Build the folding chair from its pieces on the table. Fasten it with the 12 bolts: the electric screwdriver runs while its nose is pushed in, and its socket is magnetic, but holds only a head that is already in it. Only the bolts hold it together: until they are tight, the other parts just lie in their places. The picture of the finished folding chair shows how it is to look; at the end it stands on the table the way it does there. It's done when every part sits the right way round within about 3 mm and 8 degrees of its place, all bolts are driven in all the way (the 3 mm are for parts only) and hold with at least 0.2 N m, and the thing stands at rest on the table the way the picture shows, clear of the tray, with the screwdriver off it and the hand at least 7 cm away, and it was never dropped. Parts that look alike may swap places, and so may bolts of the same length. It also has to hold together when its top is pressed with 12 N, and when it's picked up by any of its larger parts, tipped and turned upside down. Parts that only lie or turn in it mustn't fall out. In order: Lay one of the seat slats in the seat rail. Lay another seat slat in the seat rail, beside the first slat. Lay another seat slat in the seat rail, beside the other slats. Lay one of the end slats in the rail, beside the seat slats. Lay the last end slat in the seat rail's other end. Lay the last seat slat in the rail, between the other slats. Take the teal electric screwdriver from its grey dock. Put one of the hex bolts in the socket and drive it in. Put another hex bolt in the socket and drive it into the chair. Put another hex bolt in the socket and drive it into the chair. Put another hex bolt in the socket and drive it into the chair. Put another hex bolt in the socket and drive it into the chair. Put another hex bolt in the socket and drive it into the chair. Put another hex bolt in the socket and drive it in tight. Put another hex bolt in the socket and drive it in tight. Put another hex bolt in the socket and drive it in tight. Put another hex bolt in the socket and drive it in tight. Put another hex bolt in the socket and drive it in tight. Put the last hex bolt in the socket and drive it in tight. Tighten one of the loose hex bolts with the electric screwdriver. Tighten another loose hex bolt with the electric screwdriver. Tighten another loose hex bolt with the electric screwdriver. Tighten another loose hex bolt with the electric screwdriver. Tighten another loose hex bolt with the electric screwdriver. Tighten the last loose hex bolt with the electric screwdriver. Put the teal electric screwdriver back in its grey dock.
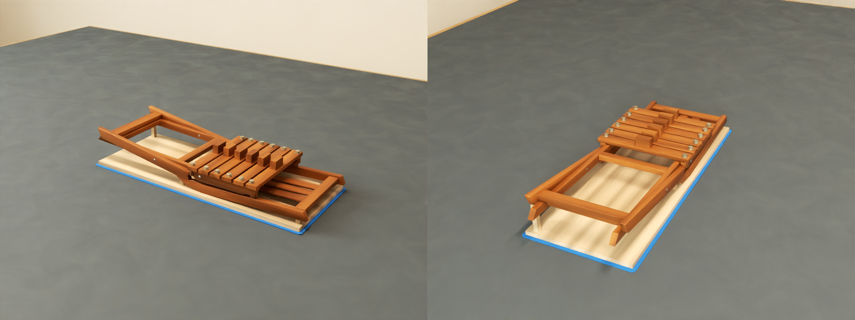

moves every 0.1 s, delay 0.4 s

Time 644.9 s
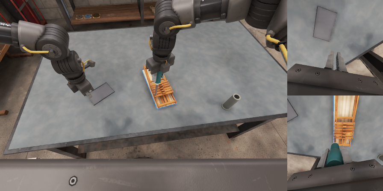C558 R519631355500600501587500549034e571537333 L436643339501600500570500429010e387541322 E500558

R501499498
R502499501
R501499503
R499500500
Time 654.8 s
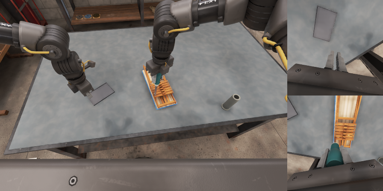C558 R519633355499600501585500553034e570537333 L436644339501600500570500429010e387541323 E500558

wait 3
R500496502500501500500
R499492505500502500500
R498493507500503500500
R498497508500503500500
R499502506
R499504503500501500500
R499504501
R500503501
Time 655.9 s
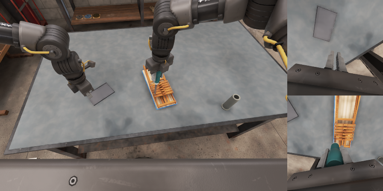C558 R518632357499600501586500551034e569536333 L436644339501600500570500429010e387541323 E500558

R500501499
R501500497
R501499498
R501499501
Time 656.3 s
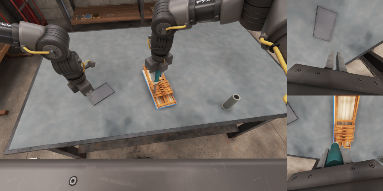C558 R518633358500600501587500549034e568538333 L436644339501600500570500429010e387541323 E500558

hold
R498500499
R499500498
R502499499
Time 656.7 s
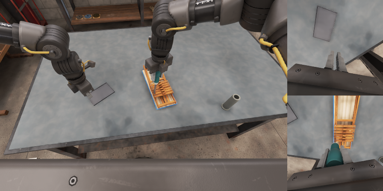C558 R518634358499600501587500549034e569538333 L436644339501600500570500429010e387541323 E500558

R502499501
R498500501
R497500499
R500500497
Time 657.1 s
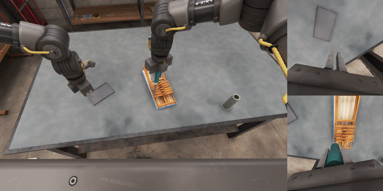C558 R518634358500600501587500549034e569538333 L436644339501600500570500429010e387541323 E500558

R502500498
R501500500
R501500501
hold
